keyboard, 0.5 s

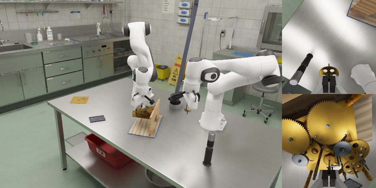R 17 718 1483, -4 100 5, -55 2 -83, 3. L 285 565 1175, -2 100 5, -5 -5 100, 2. Camera 858, 1 39 92, 100 -3 0

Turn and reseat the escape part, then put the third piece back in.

R> a2 w1 k1 l3 x3 L> x2
